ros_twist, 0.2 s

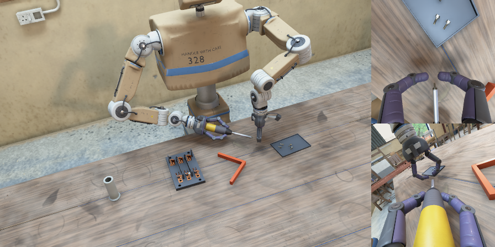R 274 -12 61, 48 84 -26, 68 -54 -49, 26, tips 0 -21 146, 0 21 146. L 350 125 30, 0 0 -100, 86 -50 0, 16, tips 0 17 130, 0 -16 130. Base. Camera 1372 -416 1025, -78 16 -61, 29 95 -12

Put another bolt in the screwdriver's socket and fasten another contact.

right_twist: {linear: {x: 0.004, y: -0.003, z: 0.003}, angular: {x: -0.01, y: -0.01, z: 0.02}}
right_gripper: {position: 0.011}
right_thumb: {thumb_x: 0.000, thumb_y: 0.000, thumb_z: 0.000}
right_index: {index_x: 0.000, index_y: 0.000, index_z: 0.000}
left_twist: {linear: {x: 0.003, y: 0.001, z: 0.002}, angular: {x: 0.00, y: 0.00, z: -0.02}}
left_gripper: {position: 0.016}
left_thumb: {thumb_x: 0.000, thumb_y: -0.005, thumb_z: -0.004}
left_index: {index_x: 0.000, index_y: 0.000, index_z: 0.000}
cmd_vel: {linear: {x: 0.000, y: 0.000}, angular: {z: 0.00}}
